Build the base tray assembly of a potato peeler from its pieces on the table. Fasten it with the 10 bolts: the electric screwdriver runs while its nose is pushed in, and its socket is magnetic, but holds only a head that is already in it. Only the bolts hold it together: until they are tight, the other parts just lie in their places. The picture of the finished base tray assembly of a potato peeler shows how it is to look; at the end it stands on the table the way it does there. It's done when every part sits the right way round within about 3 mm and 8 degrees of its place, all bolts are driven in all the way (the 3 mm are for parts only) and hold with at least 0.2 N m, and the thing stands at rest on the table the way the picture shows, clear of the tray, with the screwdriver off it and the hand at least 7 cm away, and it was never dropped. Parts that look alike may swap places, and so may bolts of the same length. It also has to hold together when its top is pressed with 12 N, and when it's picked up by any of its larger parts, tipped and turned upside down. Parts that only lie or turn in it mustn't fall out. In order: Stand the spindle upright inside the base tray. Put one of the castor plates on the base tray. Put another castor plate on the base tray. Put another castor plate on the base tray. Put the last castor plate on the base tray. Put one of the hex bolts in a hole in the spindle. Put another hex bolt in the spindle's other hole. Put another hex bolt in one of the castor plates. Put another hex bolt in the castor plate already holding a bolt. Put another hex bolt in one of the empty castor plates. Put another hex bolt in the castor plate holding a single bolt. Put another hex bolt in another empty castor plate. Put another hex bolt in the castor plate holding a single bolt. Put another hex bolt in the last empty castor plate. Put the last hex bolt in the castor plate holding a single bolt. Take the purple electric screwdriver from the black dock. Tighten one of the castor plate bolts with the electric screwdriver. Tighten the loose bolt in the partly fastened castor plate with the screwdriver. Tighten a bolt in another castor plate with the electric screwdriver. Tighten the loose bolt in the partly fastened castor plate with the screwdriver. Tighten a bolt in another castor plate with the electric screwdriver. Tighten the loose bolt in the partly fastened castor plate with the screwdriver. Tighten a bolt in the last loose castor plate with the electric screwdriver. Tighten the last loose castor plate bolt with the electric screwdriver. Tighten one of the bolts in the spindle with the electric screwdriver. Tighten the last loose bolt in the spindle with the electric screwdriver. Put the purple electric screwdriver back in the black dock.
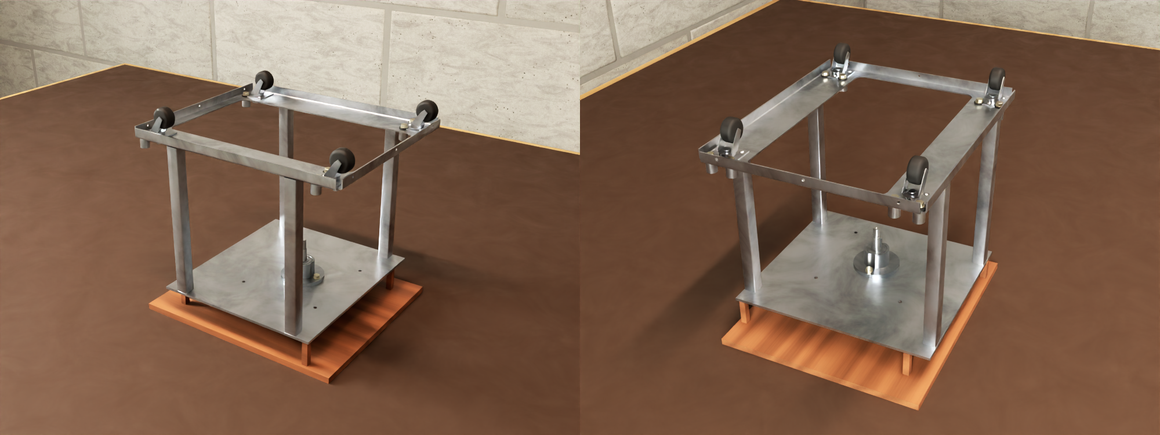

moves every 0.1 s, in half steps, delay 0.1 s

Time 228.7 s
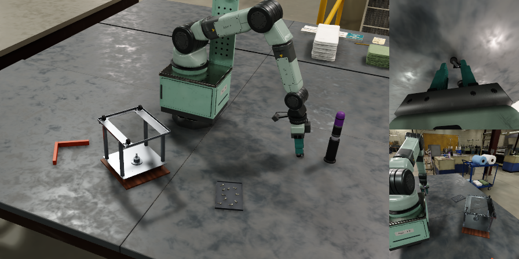C532 R615750620520598495527500596032e567621641

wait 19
R500500500500498500500
R497506500500484500500
R496514501500470500500
R494522499498462501500
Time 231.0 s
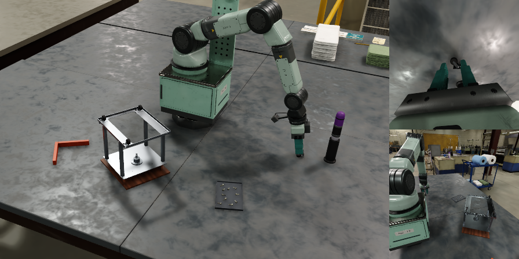C532 R615750620520598496523500597032e566622640

R494526499500462500500
R497522500500476500500
R498516501500490500500
R501508502
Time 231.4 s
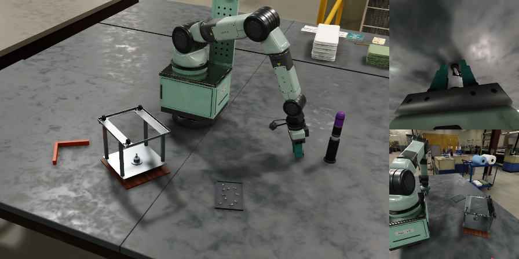C532 R614755620521598500498500600032e564627634

hold
hold
R498500501500500500497
hold
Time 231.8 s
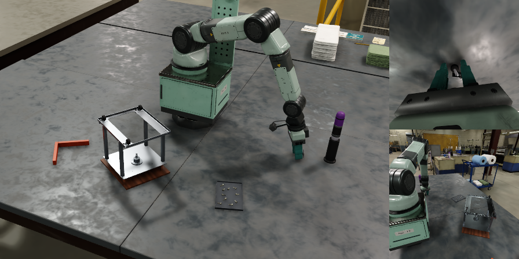C532 R614756620521598501497500600032e564627633

R500500500500500500497
hold
R500500500500500500497
hold
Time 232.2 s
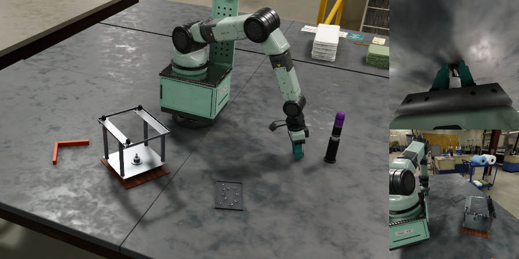C532 R614756620521598501497500600024e564627633

R500500500500500500497
hold
R500500500500500500497
hold
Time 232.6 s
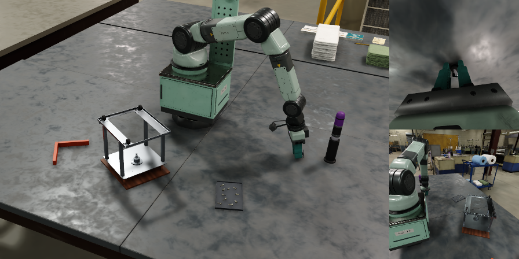C532 R614756620521598501497500600021e564627633

R500500500500500500497
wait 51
R500494500500502500500
R497488500503504500500
R493482500512512499500
R484480499522524499500
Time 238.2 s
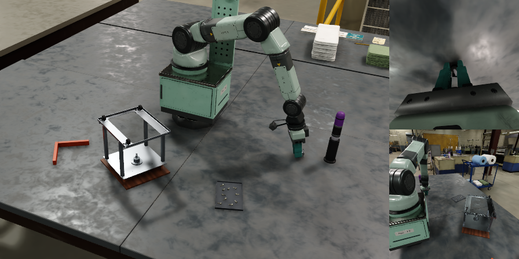C532 R614755620521598501499499600018e563626633

R476482497533540501500
R470488499541550503500
R464492498548558505500
R466494500552560507500
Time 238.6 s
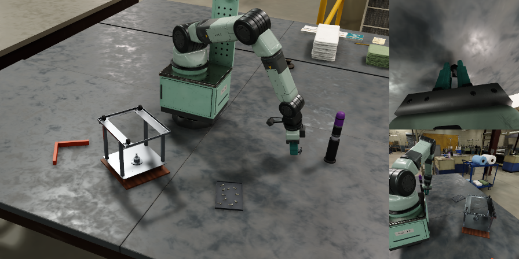C532 R609751620522596517525478594018e553627623

R464496498554560510500
R463496497555556515500e452534461
R464494498554552520500
R464494498553552523500
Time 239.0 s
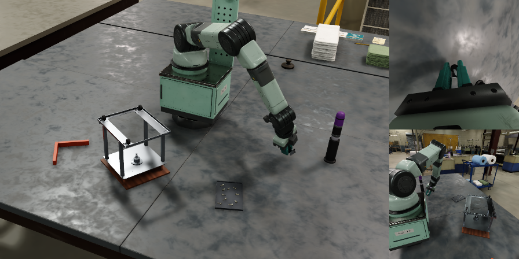C532 R602750620527588538559453566018e540633613

R465494496553548526500
R467494494554544528500
R467496494554540530500
R467496494554538535500
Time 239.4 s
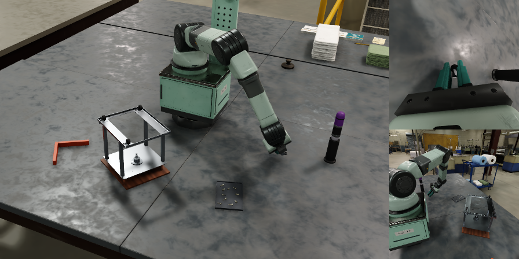C532 R594749619531572562586451513018e535641609

R468496496554536538500
R469496495551532537500
R472500495547526535500
R478504496538520529500
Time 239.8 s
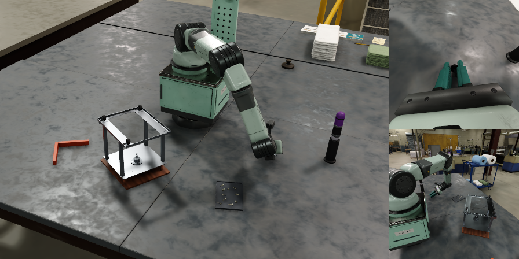C532 R588748618533555576594473478018e533651606

R486510498527514520500
R490514497515508511500
R497512500
R500508500
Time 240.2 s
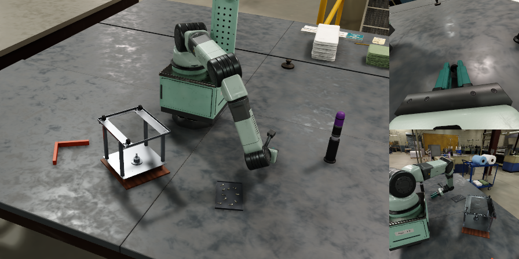C532 R584749617535541584592500462018e532660605

R501506502500500500500
R501506502500500500517
hold
R502504499497500500500
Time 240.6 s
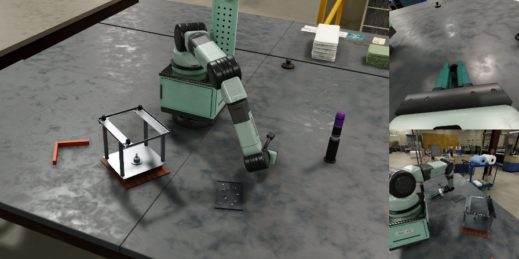C532 R583750617535540585592501461019e532661605

hold
hold
hold
hold
hold
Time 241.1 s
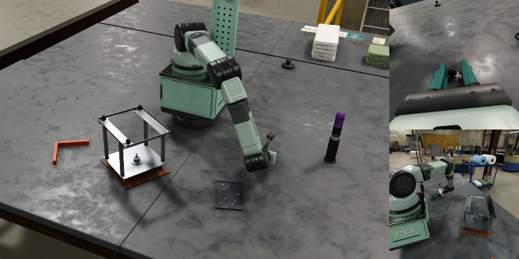C532 R584750617535541584592500461036e532661605

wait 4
R500498500
R499492498
R498482497500502503500
R498474494497504507500
R498472494496510518497
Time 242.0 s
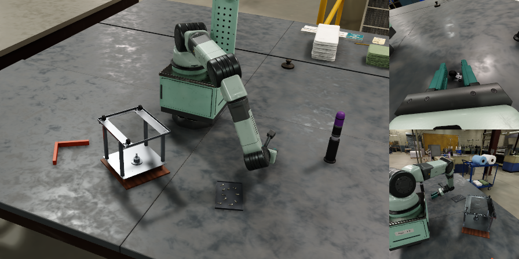C532 R583748616536541584592501460035e532659605

R498478494491516531500
R498488497487522544500
R499498498484530553497
R499504498480536558500
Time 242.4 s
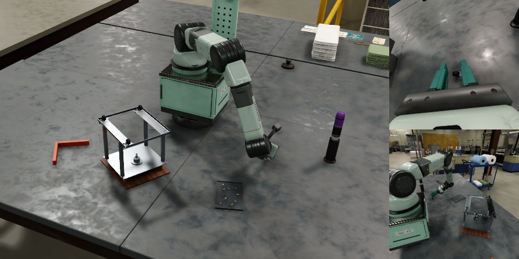C532 R583744616534556576583520448029e534646607

R500504497479540560497
R500506497476544556500
R499506498474548553497
R498506497472552550500
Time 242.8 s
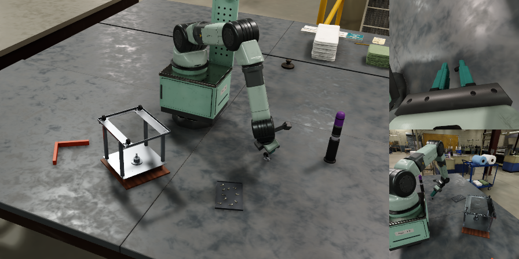C532 R583746615525579555549539422023e544631616

R498506497471554545500
R500506497470558541500
R500506497468562538500
R499506498467560533500
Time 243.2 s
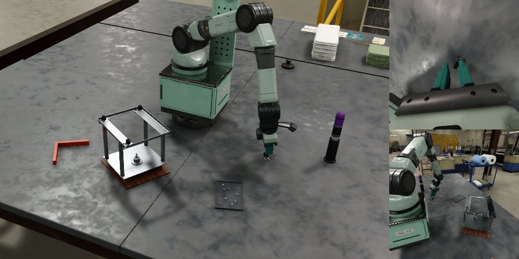C532 R583747614515595529502529404023e556620631

R500504500467558529503
R499504498472548523500
R499502498480534514500
R500502500489520508497
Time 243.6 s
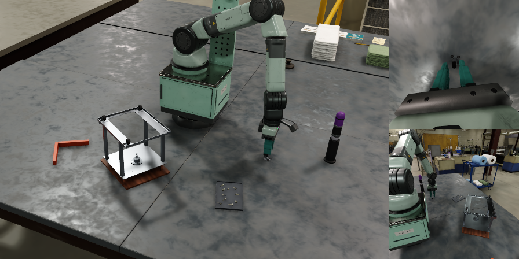C532 R582748614503600506464507407026e569617648

hold
hold
hold
hold
hold
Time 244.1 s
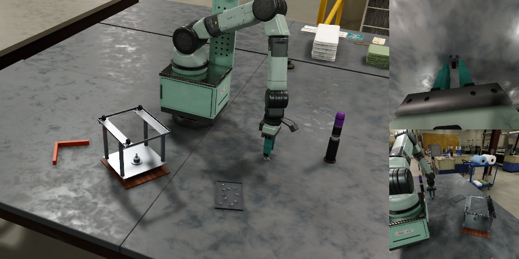C532 R582748614500600501456500410023e572618652

hold
R500500500498500501503
hold
R500500500500500500500
R500500500500500500497
R500500500
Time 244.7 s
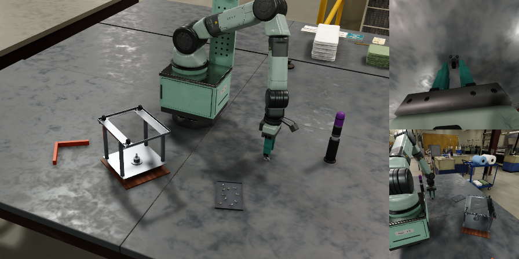C532 R582748614499600500456500410026e573618653

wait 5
R500500500500500500503
hold
hold
hold
R500500500500500500503
R500500500500500500503
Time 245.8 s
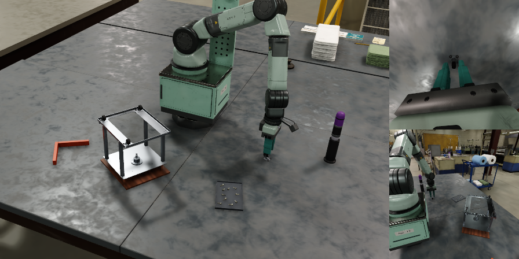C532 R582748614499600500456500410024e573618653

R500500500500500500497
hold
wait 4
R500500500500500500503
R498502501500504500500
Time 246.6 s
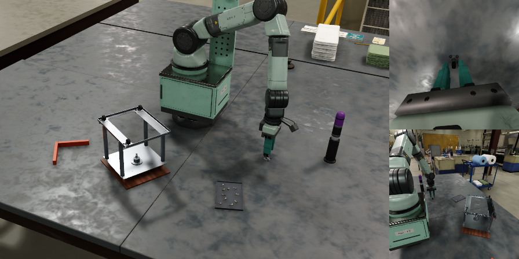C532 R582748614499600500456500410024e573618653

R495508503502516499500
R493516505502526499495
R493524505500526500500
R495526506500520500500
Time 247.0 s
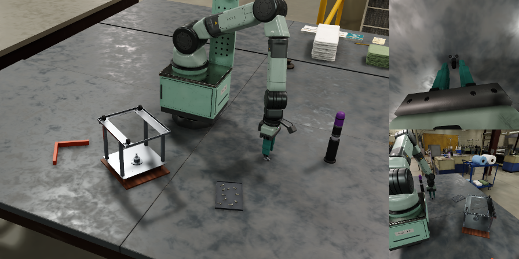C532 R582749614500600501447501415022e573619652

R496524505
R498514501
R500506500
hold
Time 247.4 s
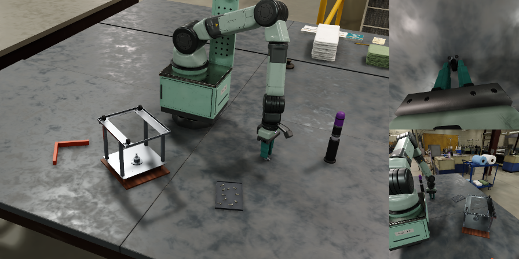C532 R581754615500600501439501420022e574622651

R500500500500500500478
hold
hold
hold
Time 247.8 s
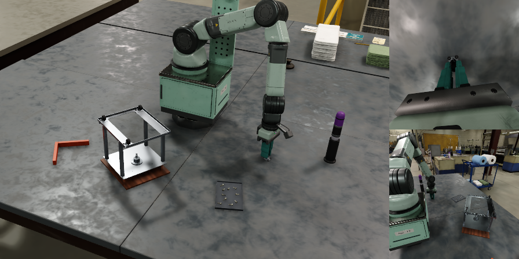C532 R581754615500600501439501420012e574622650

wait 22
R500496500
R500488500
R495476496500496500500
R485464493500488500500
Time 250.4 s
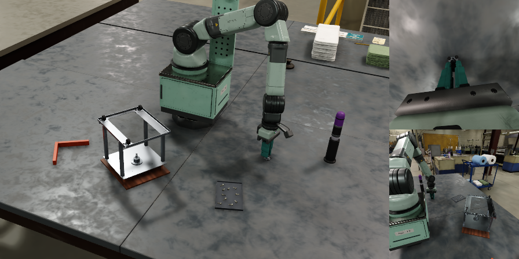C532 R581753615500600501439501420012e574621651

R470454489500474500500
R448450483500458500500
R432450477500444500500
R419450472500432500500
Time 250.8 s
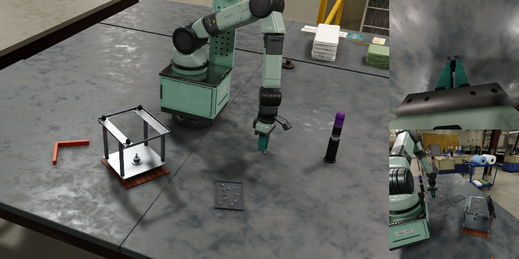C532 R576746614500600500451500413012e568613650

R415454470500428500500
R410454471501426502500
R410452471500426503500
R411452472500426500500
